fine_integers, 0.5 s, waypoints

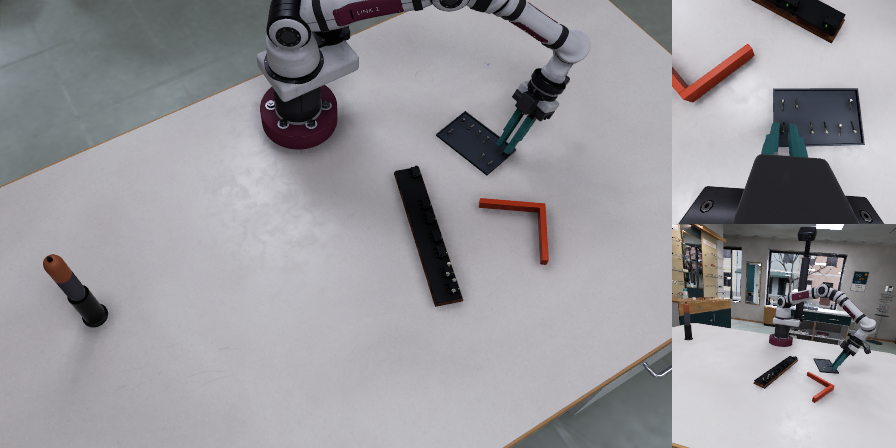R 308 335 30, 5 -44 -90, -99 -12 1, 12. Camera 888 -409 1184, -44 25 -86, 50 86 -1
30791,33490,2971,20857,-18540,4821,1235

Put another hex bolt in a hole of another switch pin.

30805,33543,2334,20969,-18558,4799,1235
